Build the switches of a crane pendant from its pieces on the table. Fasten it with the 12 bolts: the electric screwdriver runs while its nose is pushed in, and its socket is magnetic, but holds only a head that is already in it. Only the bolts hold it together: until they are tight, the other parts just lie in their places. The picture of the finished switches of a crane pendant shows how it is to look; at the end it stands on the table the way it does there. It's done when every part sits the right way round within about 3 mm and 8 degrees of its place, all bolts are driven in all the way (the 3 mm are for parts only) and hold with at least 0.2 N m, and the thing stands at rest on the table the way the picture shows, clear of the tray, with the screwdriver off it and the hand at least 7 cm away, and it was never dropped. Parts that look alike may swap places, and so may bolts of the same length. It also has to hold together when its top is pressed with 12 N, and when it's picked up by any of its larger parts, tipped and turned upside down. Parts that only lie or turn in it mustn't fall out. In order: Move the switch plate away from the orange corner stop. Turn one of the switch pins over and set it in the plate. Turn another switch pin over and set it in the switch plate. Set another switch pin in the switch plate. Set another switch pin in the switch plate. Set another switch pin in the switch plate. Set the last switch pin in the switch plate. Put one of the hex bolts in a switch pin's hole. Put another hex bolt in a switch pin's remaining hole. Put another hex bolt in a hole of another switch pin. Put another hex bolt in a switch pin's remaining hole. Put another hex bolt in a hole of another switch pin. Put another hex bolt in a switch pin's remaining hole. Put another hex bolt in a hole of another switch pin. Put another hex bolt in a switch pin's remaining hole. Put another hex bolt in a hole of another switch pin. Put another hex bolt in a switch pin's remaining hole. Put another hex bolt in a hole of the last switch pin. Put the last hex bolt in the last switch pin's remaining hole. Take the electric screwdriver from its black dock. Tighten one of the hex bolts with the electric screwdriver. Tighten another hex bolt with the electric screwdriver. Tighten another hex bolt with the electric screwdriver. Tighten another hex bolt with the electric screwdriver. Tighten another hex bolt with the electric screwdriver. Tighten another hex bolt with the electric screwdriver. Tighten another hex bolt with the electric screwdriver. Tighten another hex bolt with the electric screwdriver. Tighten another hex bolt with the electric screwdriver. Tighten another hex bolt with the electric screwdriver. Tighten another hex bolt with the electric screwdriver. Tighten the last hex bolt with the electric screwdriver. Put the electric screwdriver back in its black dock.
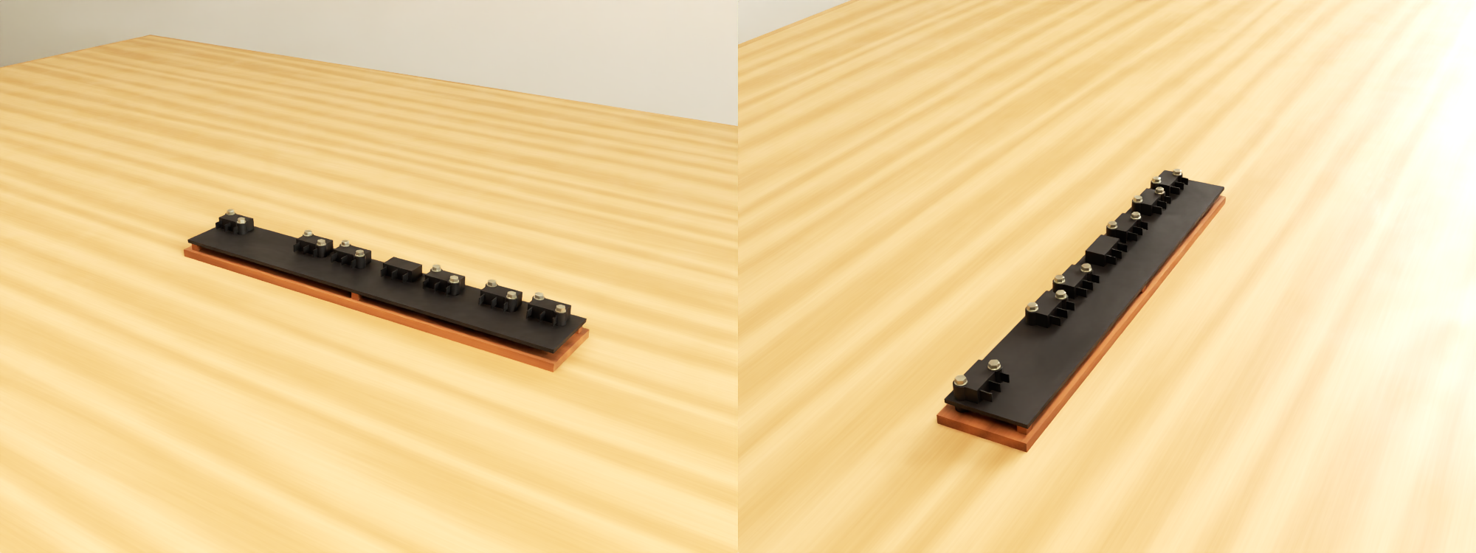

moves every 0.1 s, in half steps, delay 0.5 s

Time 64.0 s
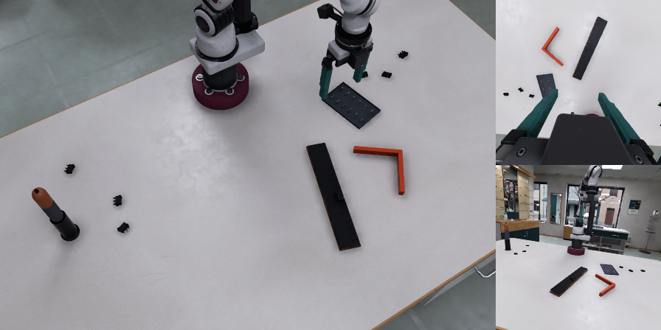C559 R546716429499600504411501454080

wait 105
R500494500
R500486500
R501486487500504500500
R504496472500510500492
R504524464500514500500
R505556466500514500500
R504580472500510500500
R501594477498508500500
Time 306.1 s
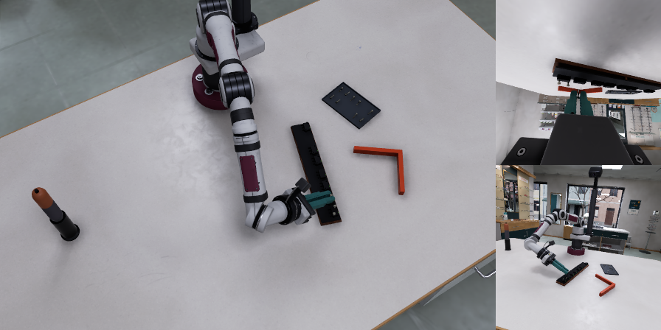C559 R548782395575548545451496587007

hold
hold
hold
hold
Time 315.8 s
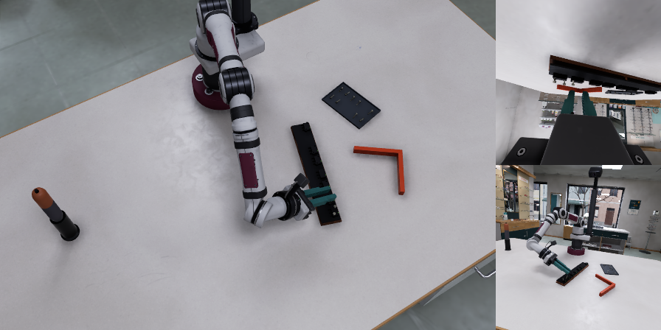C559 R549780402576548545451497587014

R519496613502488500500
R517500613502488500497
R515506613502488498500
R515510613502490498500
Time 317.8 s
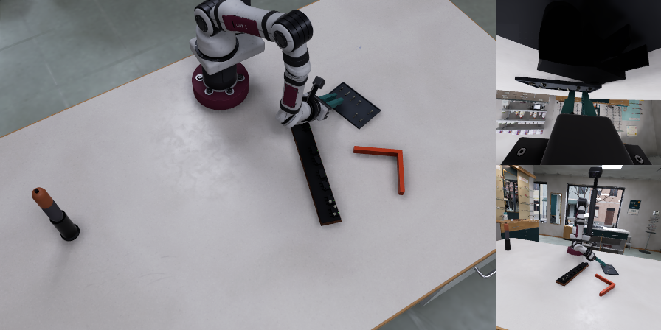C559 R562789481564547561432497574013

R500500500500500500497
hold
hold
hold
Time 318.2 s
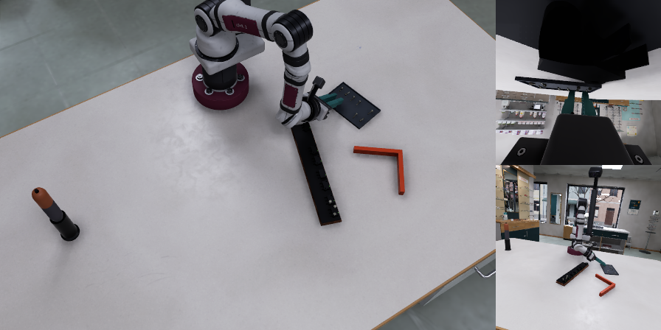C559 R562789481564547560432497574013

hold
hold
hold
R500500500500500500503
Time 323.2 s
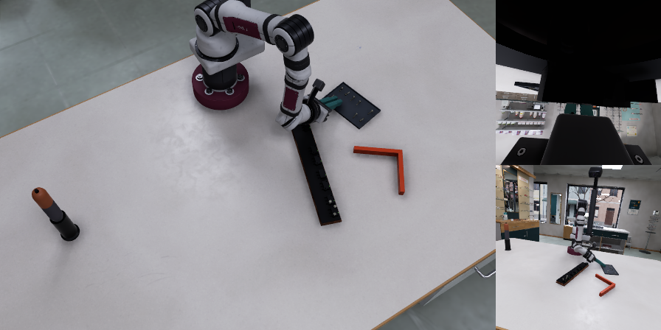C559 R562791480564547561432497574006

R494470426482482512500
R494478415473478518500
R490484410467476526500
R489488412463480529500
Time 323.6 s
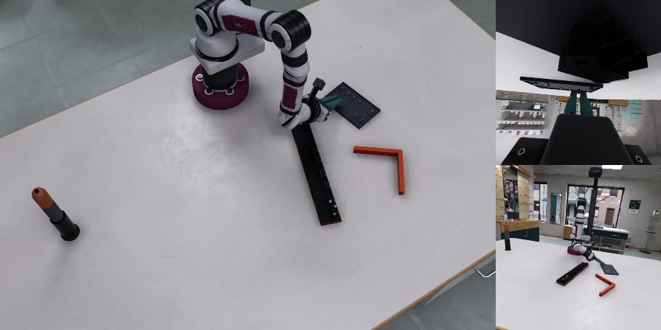C559 R562787477562548561431497572006

R490490416461484529500
R490494418460486531500
R490496418460490531500
R490496418457494530500
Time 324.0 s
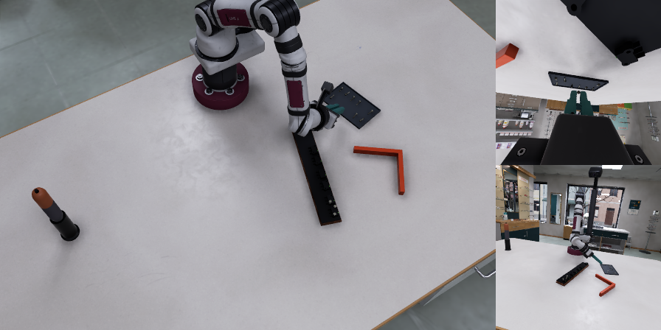C559 R560781461548563561422499562006

R488498419455498530500
R489500421455500528500
R488500419455502526500
R488502417454502524500
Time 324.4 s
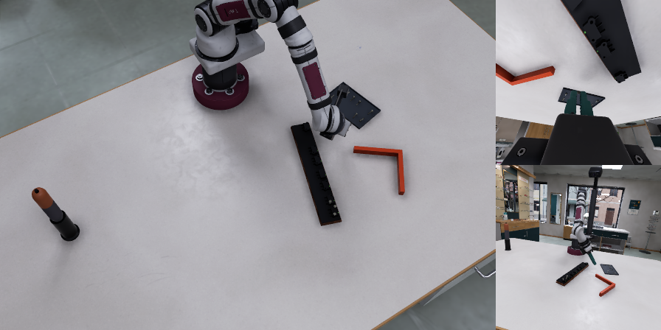C559 R558779444524586545415496553006

R490504418454504522500
R491506422455504520500
R492506428460504515500
R491510441468502511500
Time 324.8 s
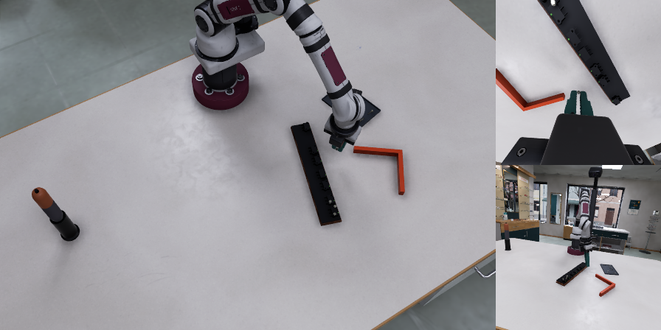C559 R555779428504599516416495553006

R492512455475502508500
R494516471483502506500
R497516484490500502500
R499514494
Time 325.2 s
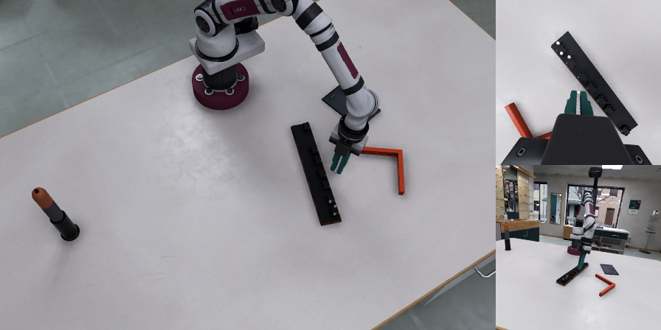C559 R553781411489598486418499557006

R498510498498500500500
hold
hold
hold
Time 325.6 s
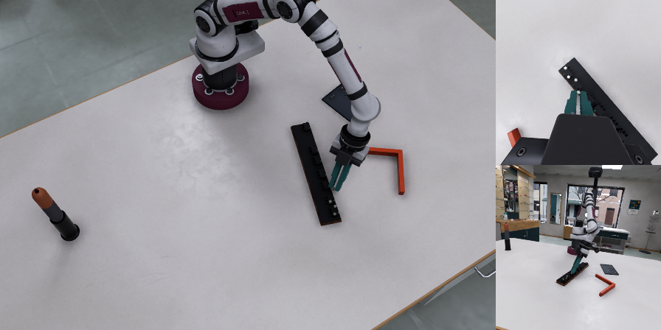C559 R551784402483594471419504558006

hold
hold
hold
hold
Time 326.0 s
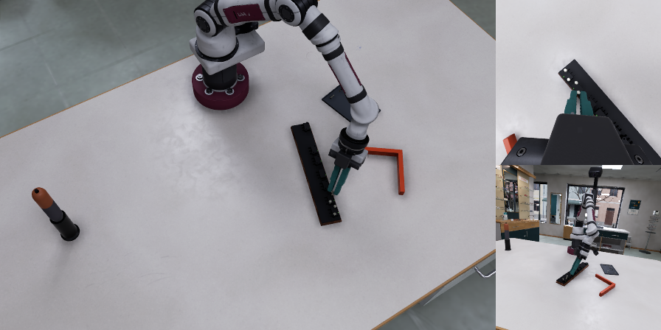C559 R551786402483594470419505558006

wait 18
R500502500
R500506500
R498506500
hold
R500500500
hold
R500502500
hold
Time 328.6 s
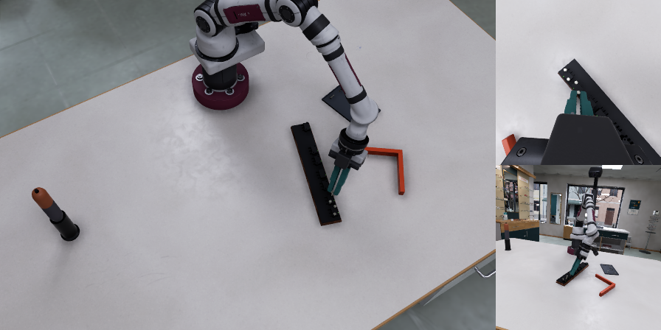C559 R551786402483594470419504558006

R500504500
hold
hold
R500502500
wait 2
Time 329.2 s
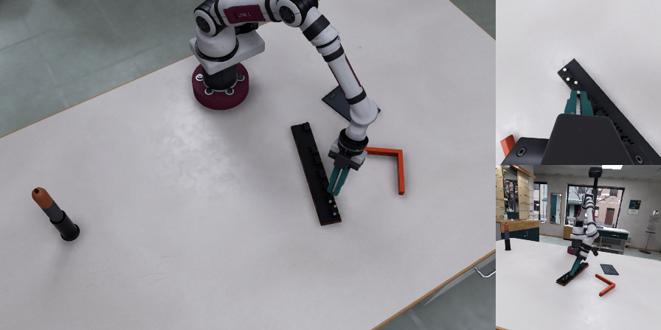C559 R551787402483594470419505558006

hold
hold
hold
hold
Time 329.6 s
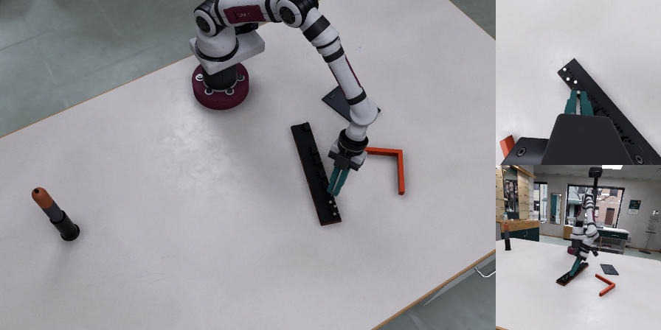C559 R551787402483594470419504558006

hold
hold
hold
hold
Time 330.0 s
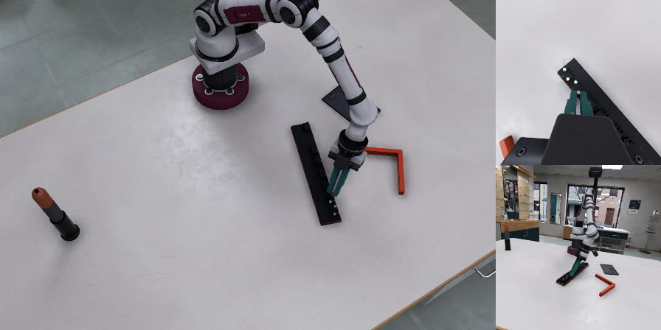C559 R551787402483594470419504558006

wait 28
R500502500
R500504500
R500506500
R500506500500500500506
R502504500
hold
hold
hold
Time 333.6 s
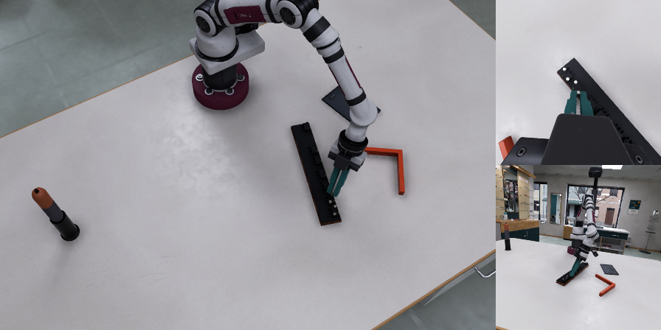C559 R551788402483594470419504558006

R500494502
R501484504
R508476517500502500500
R515474531498506502500
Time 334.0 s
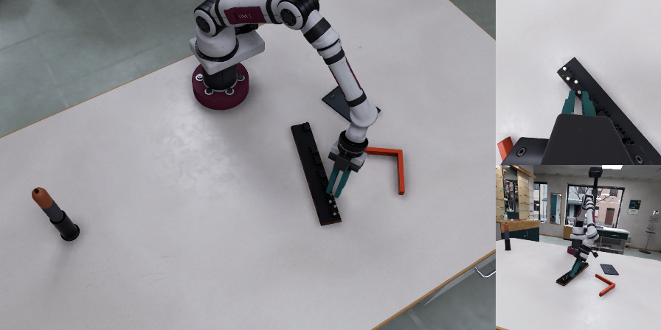C559 R551789402483594470419504558012

R525478550498508502500
R535484566500510502500
R540490577500510502500
R543492585500512502500
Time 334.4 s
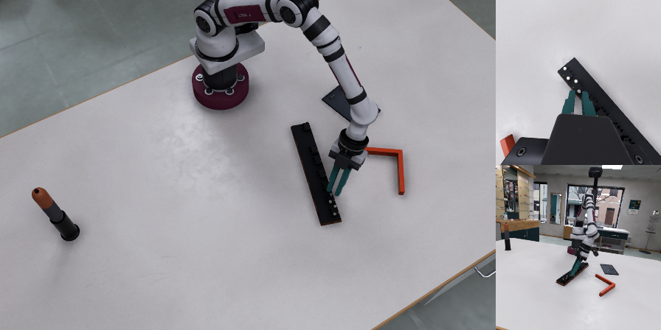C559 R552786403483594470419505559012

R544494589500514502500
R544498591500514502500
R544502591501512504500
R546504588501512504500
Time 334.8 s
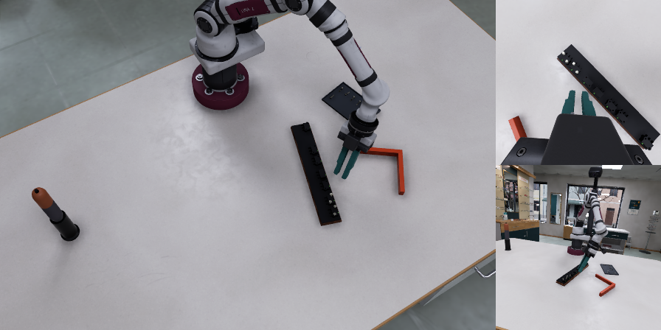C559 R559782417480593470423504564012

R548506588500514502500
R548510590500514502500
R548514590500512502500
R548518588500512502500
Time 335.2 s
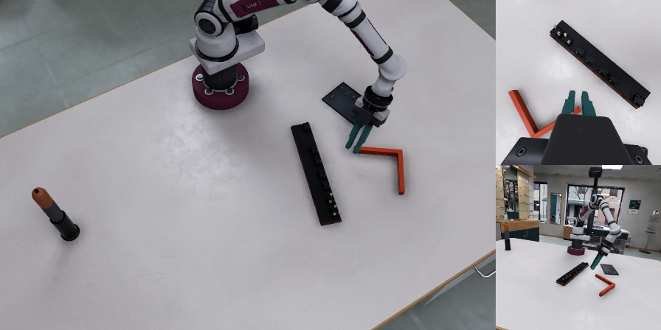C559 R568781436475592471429503571012

R540522577500512500500
R533528566500510500500
R523528550502508500500
R516526535
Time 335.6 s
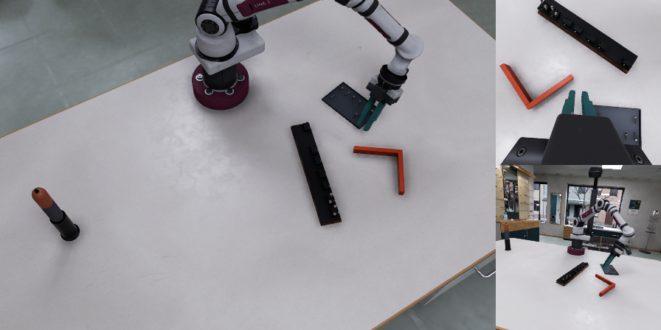C559 R578783454470591473436502577012

R511522520502502500500
R506518511
R503510503
hold
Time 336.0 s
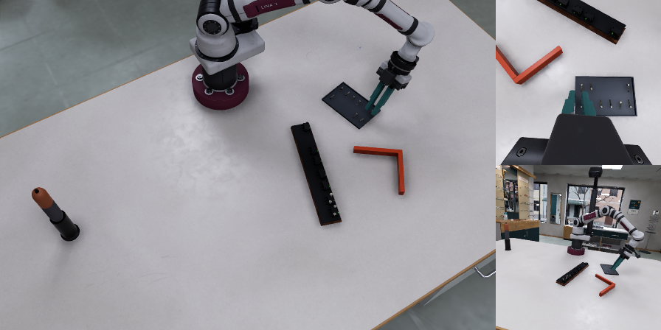C559 R585788468467591475442502581012

hold
hold
hold
hold
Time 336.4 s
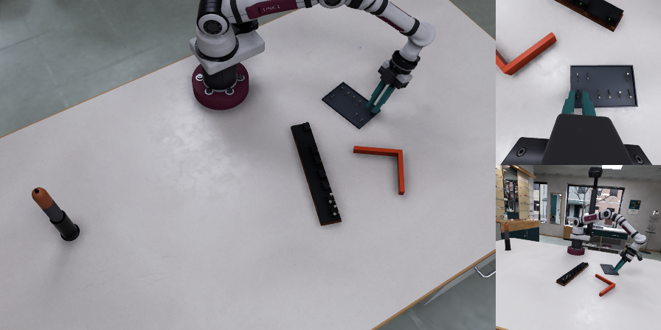C559 R587791471467591476443501582012

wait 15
R500502500
R500504500
R500506500
R500506500
R500504500500498498497
R498502500500494498507
R498500502500488500500
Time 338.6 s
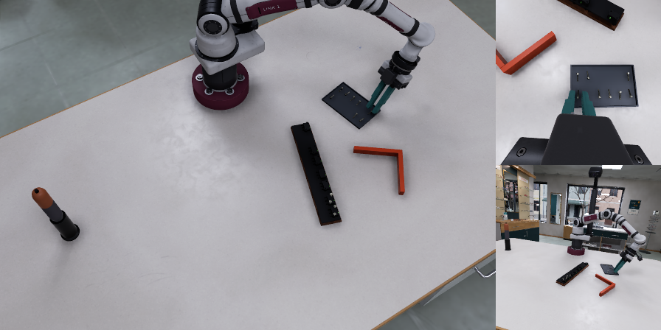C559 R587791471467591476443501582012

R498500502500486502500
R498502502500486500500
R498504502
R498504500
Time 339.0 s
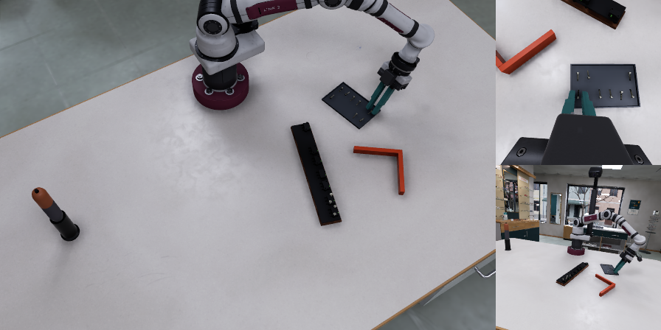C559 R587792471468591475442502581012

R500504500
R500506500
hold
hold
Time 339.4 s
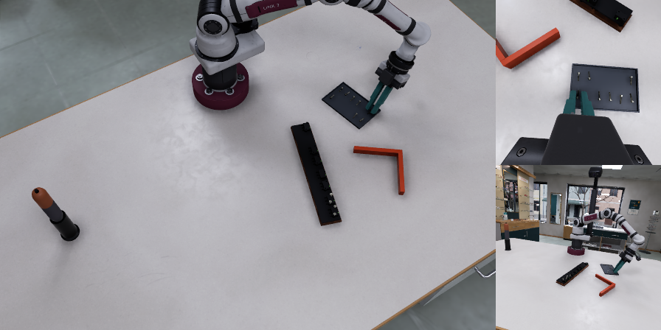C559 R586793472470591472434502575009

R500500500498500500497
hold
R500500500500500500500
hold
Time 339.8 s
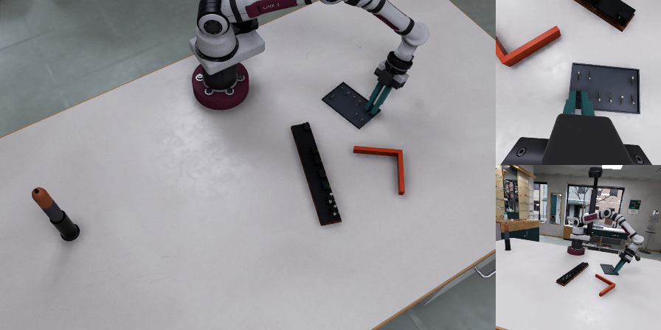C559 R586794472470591472434502575009

hold
hold
hold
hold
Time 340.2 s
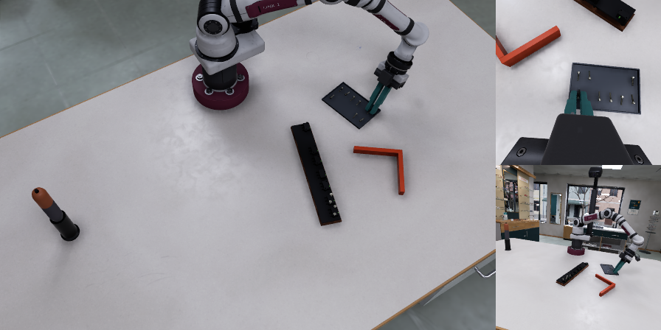C559 R586794472470591471434502575006

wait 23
R500496500
R498488498502500502500
R494480489509502502500
R487474476517502504500
R477472462526504505500
R470472445535506502500
R461476433542508497500
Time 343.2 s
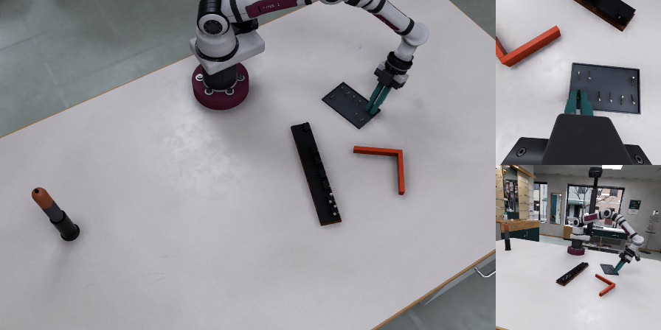C559 R586793472470591472434502575006

R457480427547508492500
R455484426548508487500
R455488426548508483500
R455492426544508478500
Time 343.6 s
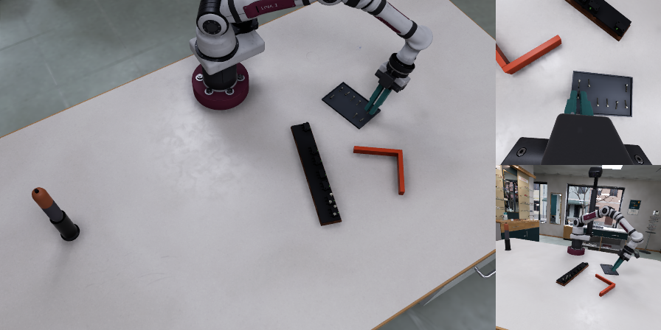C559 R583787466468594486436489576006

R457496427541508471500
R458496429537508465500
R460498431533510462500
R460500431525510458500
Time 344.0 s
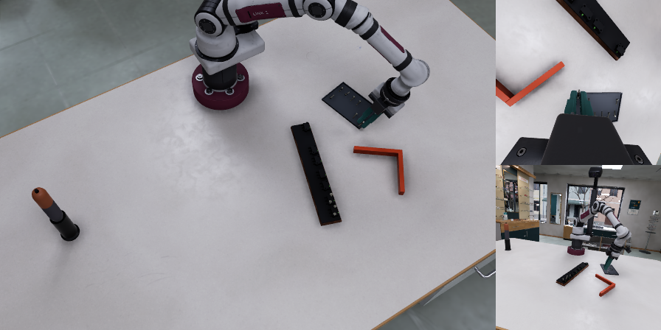C559 R574782450476595522439468572006

R459500433521512454500
R457500436516512453500
R457500436512514452500
R458502440508514453500
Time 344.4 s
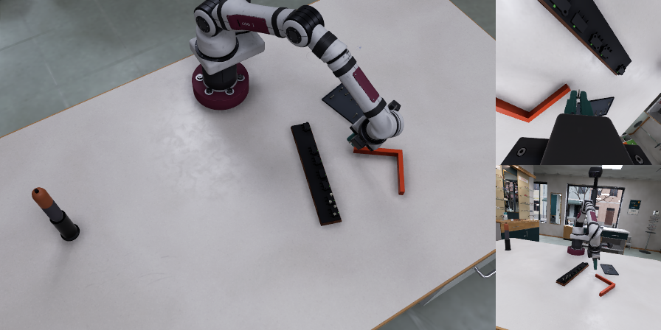C559 R564780432504585552434463565006

R464504447503514458500
R472508457501512465500
R479508468498510472500
R482510475498508480500
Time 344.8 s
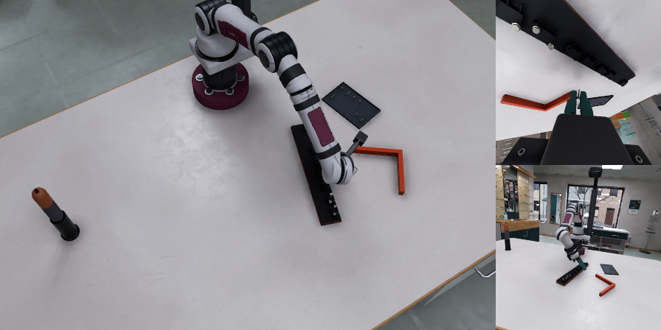C559 R556780419533573561430476567006

R488512482497506486500
R494514489498504492500
R497512495
R500510498
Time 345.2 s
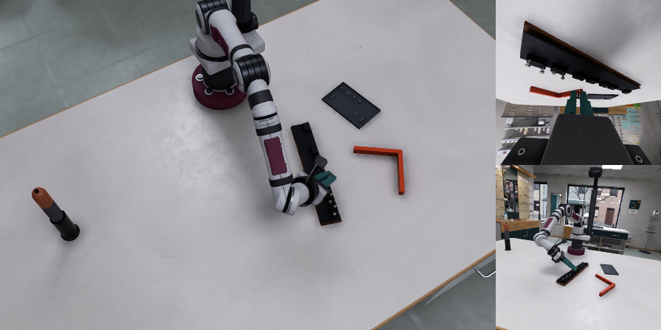C559 R548781408558558558432494573006

hold
hold
hold
hold
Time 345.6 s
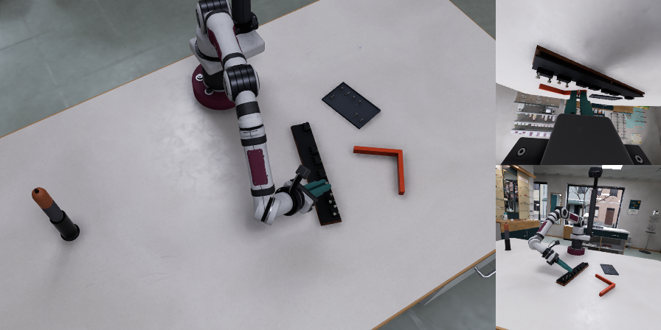C559 R546784405565553555435502576006

hold
hold
hold
hold
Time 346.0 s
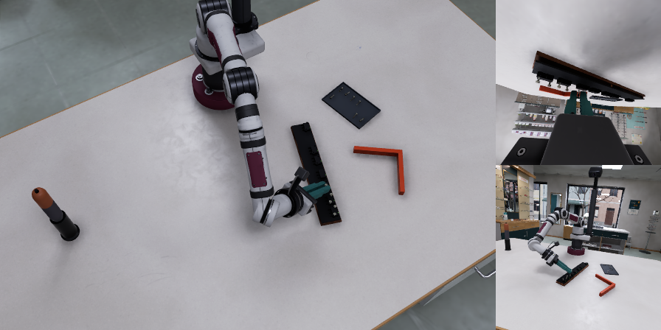C559 R546785405565553554435502576006

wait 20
R500504502
hold
hold
R500502500
hold
hold
hold
R500502500
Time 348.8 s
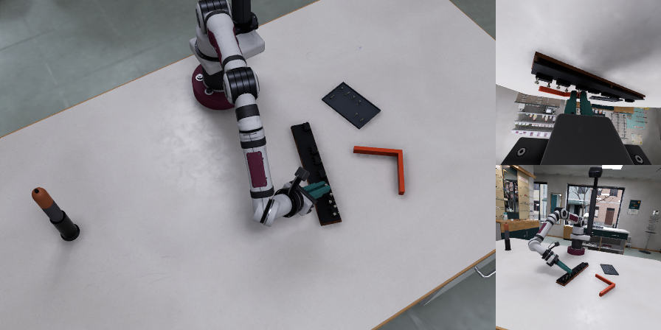C559 R546785405565553554435502576006

hold
hold
R500502500
hold
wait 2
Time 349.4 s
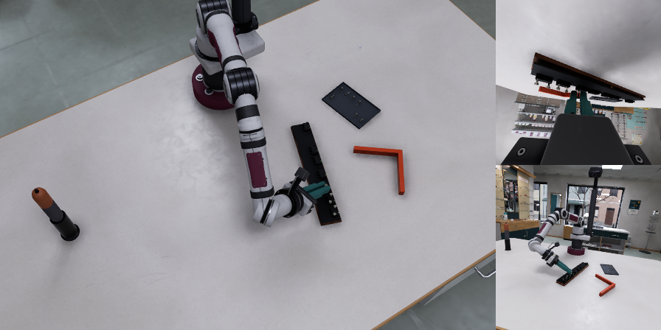C559 R546786405565553554435502576006

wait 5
R500502500
hold
hold
R500502500
hold
hold
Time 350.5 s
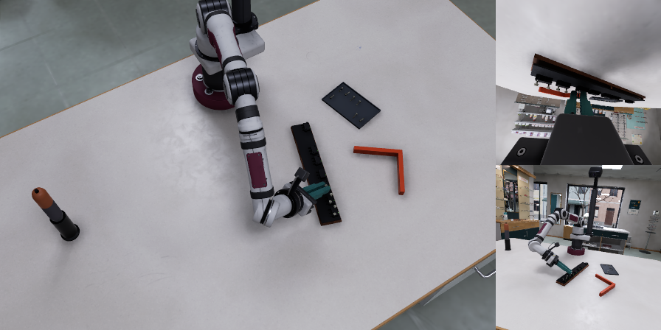C559 R546786405565553554435502576006

hold
hold
hold
hold
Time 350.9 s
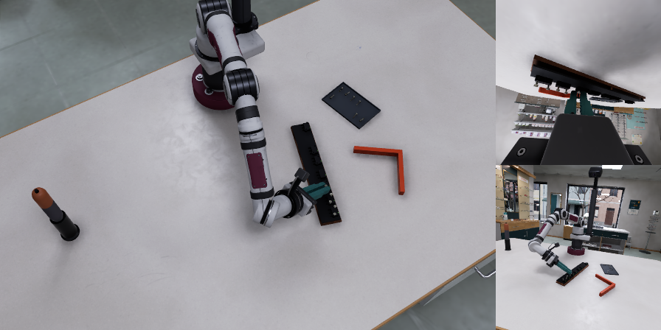C559 R546786405565553554435502576006

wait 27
R498502500
R498502500500498498506
hold
R500500500500500500500
hold
R502496500
R502488500
R501476506
R504460518503502497500
